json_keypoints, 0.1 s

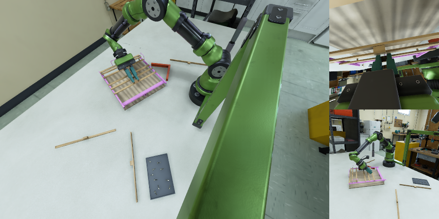R 376 139 65, -63 27 -73, -39 -92 0, 17. Camera 12 444 528, 23 -41 -88, -87 -49 0
{"arm": {"points": [451.8, 106.5, 152.5, 383.5, 155.6, 64.9, 369.1, 121.7, 64.9]}}

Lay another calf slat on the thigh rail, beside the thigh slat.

{"arm": {"points": [450.9, 106.0, 151.9, 385.2, 161.1, 64.3, 365.7, 115.3, 64.3]}}
